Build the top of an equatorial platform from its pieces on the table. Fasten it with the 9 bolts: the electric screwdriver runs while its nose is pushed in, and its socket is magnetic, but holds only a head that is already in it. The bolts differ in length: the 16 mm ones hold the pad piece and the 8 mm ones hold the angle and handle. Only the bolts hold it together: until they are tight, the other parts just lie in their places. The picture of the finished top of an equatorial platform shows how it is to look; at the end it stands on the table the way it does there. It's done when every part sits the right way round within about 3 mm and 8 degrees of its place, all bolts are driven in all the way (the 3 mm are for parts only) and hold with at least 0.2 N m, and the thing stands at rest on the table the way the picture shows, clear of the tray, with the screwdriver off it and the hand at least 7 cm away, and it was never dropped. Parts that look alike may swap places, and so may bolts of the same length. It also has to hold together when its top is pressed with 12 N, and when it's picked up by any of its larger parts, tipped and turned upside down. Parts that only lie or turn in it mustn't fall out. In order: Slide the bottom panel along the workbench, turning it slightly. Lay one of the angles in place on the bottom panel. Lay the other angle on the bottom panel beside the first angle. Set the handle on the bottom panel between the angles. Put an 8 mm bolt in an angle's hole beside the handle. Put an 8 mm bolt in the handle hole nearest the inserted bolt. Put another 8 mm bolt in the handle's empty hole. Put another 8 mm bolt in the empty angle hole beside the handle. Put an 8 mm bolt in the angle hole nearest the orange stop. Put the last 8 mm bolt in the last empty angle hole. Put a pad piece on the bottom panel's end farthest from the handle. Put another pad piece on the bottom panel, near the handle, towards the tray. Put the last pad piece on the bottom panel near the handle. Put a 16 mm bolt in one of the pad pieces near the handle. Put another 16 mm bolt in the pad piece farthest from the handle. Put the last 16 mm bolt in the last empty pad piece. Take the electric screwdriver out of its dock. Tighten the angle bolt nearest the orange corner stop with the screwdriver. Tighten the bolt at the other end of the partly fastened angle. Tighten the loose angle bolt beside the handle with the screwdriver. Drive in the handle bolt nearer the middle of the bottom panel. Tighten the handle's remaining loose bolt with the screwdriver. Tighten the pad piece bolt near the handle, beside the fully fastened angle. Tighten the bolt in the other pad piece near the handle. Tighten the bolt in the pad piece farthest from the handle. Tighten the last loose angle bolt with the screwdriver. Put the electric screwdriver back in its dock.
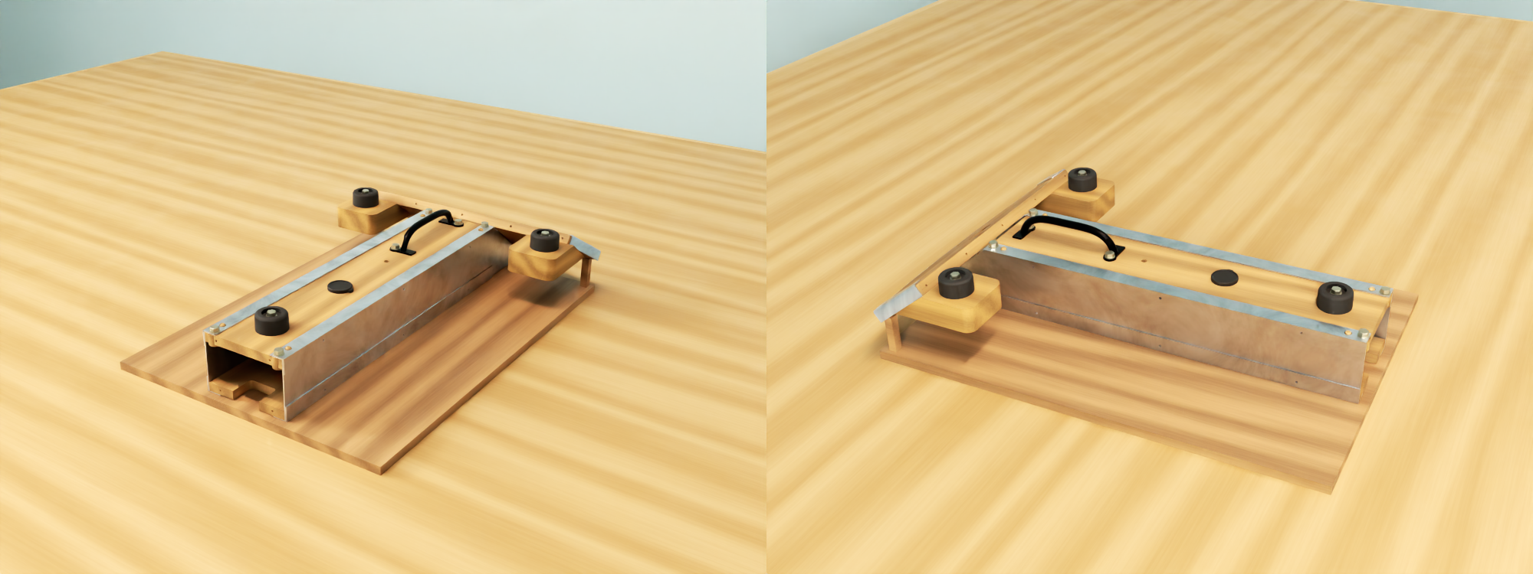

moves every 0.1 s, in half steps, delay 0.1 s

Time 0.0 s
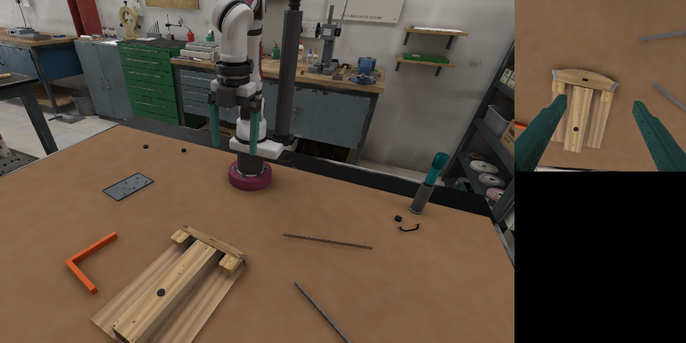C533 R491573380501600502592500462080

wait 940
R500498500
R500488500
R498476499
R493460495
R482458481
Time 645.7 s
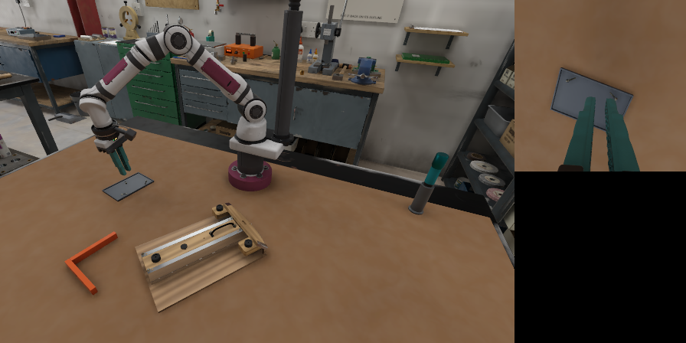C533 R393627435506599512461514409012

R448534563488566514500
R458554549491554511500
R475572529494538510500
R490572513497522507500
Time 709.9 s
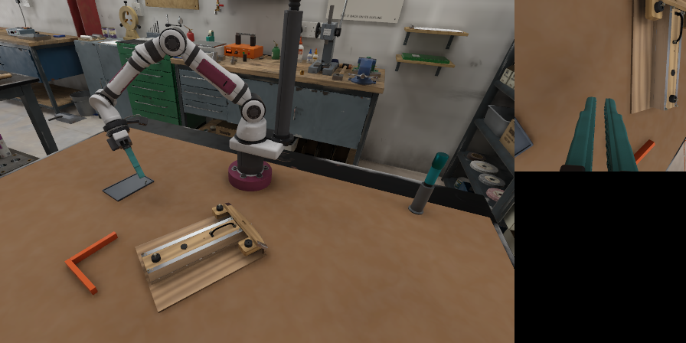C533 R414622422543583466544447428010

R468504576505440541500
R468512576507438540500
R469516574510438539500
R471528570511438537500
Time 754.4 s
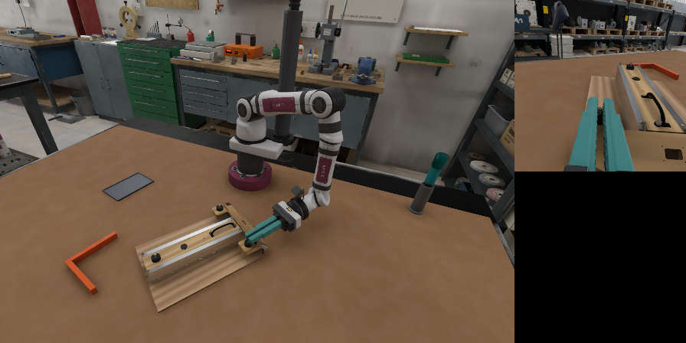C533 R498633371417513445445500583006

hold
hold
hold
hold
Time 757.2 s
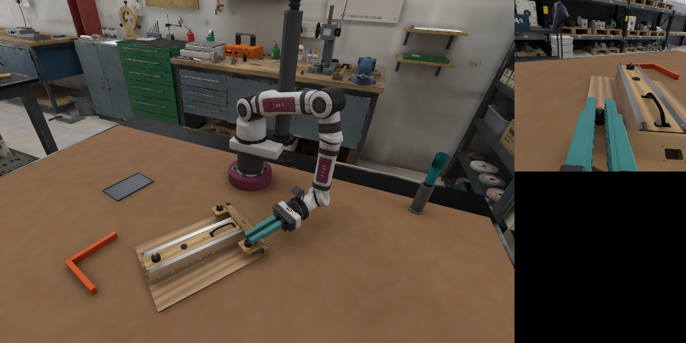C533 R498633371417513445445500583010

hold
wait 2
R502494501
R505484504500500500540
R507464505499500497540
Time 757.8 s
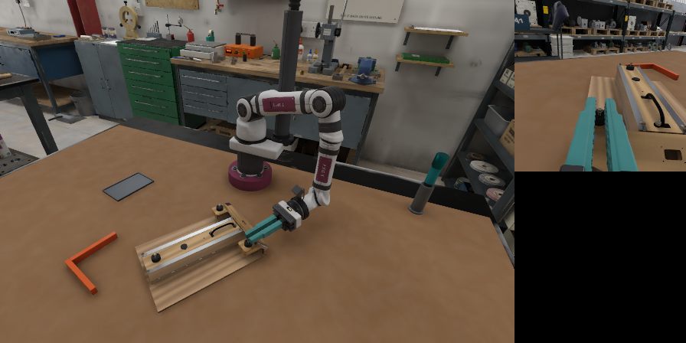C533 R498633372417513445445500583010

R507444503497502497540
R504422502490508492539
R499404502483516484500
R508396501473526476500
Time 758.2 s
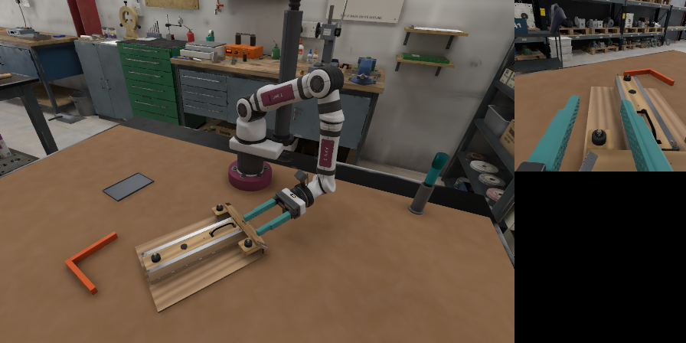C533 R499620372416515447448506585057

R524398499466532468500
R555414499462538462500
R582434502461540460500
R598460500459542459500
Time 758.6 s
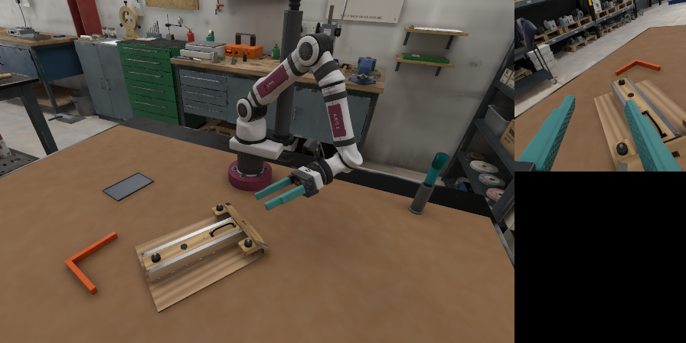C533 R508601372411527463474537589060

R603478498459544459500
R603492502461546460500
R603498508463546459500
R603502517463546459500
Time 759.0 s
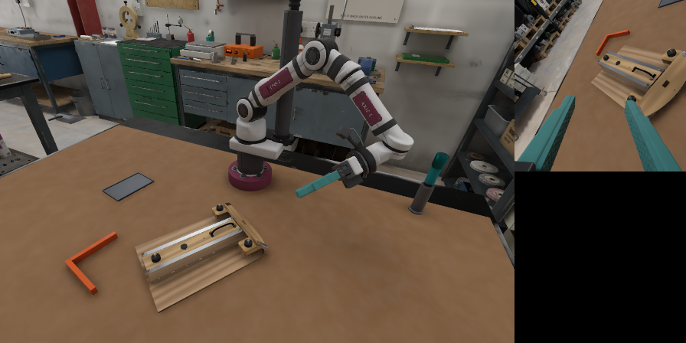C533 R530597372413545481515562577060

R607502525466546457500
R603502533468548458500
R600502542470550457500
R595502548473554456500
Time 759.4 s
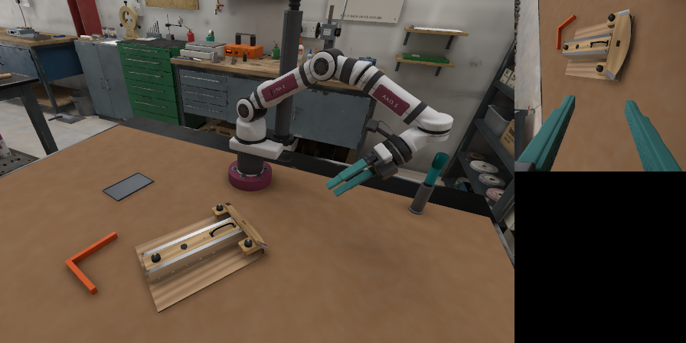C533 R552597378425566495556567549060

R592502549477554456500
R594500550479556457500
R598500552484558456500
R601498553488558456500
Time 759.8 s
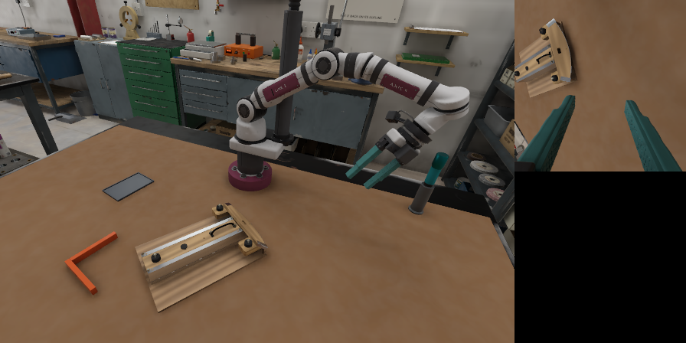C533 R571597387449586507586550510060

R599496553491558455500
R600496551494560456500
R605498550500562454500
R609500550506560455500
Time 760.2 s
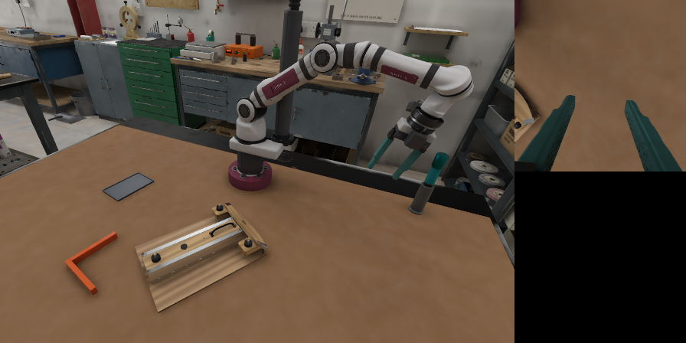C533 R589596396476596515593527476060

R612500549510560454500
R613496545514560456500
R611492545520558457500
R613494545524552458500
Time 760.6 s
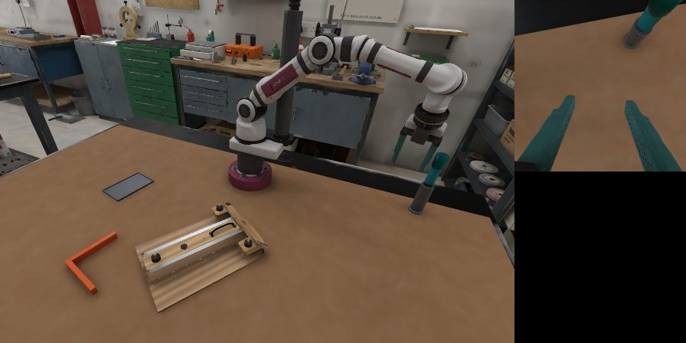C533 R613596407517596523576502435060

R614498544524548463500
R603504543521536470500
R587510541516524478500
R557520530510514487500
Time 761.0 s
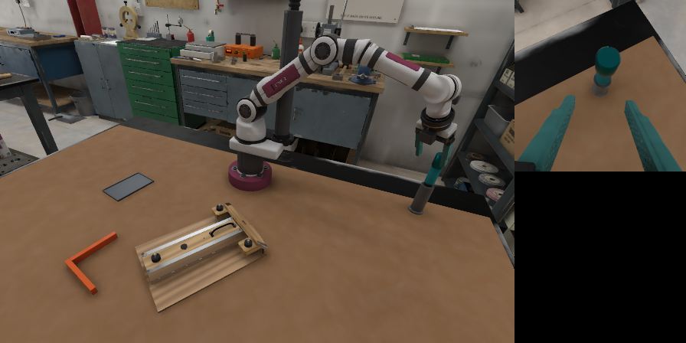C533 R634596417545585528554499416060

R532530518
R518528510
R514518508
R510508506501502498500
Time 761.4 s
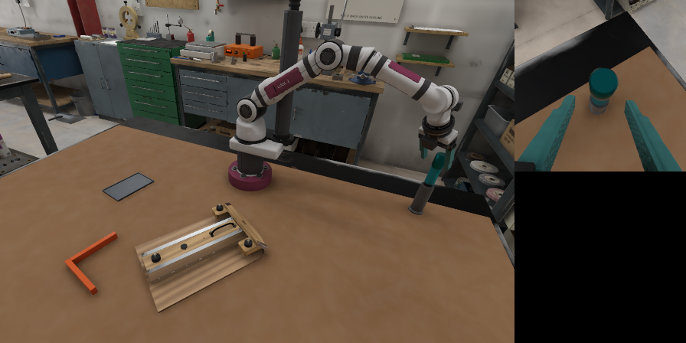C533 R641601420549583528551500414060

hold
hold
hold
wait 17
R506506502
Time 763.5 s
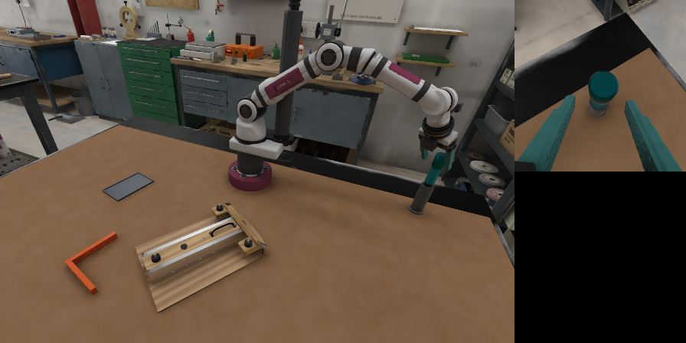C533 R642602421550582528550499413060

R511514505
R522520514
R533524520
R531522519
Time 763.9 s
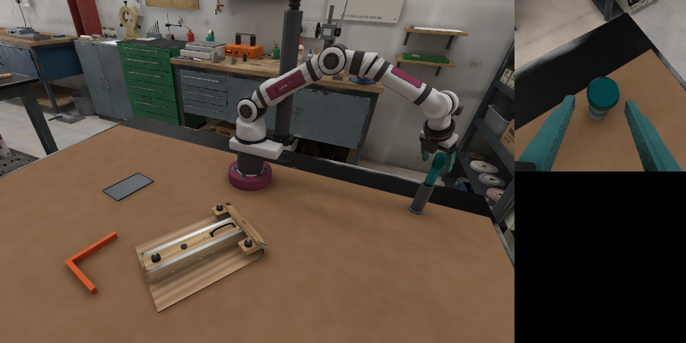C533 R645605423549582528550500413060

R521516511
R511508505
R506502502
hold
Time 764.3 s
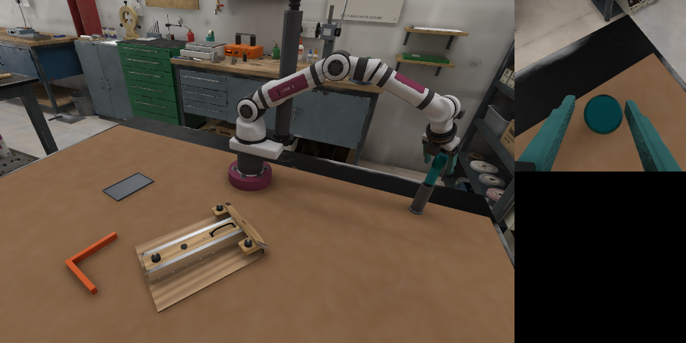C533 R649608425550582528550500413060

R500500500501500498460
R500500500500500500460
R500500500500500500460
R500500500500500500460
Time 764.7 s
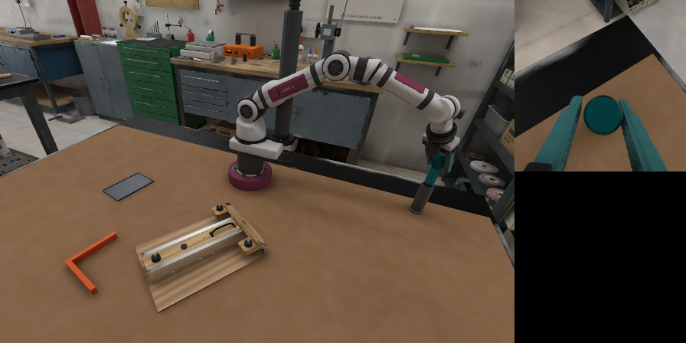C533 R649608425550582528550499413036

R500500500500500500490
R500500500500500500490
R500500500500500500490
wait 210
R500496500
R500490500
R500476500
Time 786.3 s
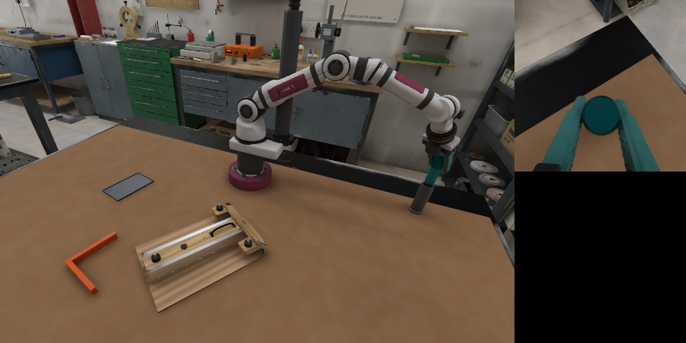C533 R649608425550582528550499413035

R501462498
R502446496
R500432496
R502418496
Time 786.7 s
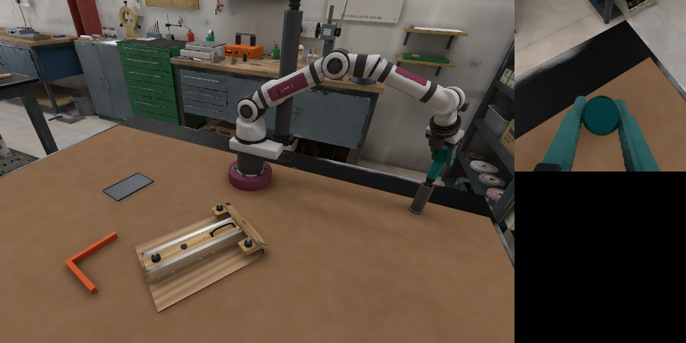C533 R649601425550582528550499413034

R503406499
R495402496500498500500
R484410491498496499500
R453438483496490498500
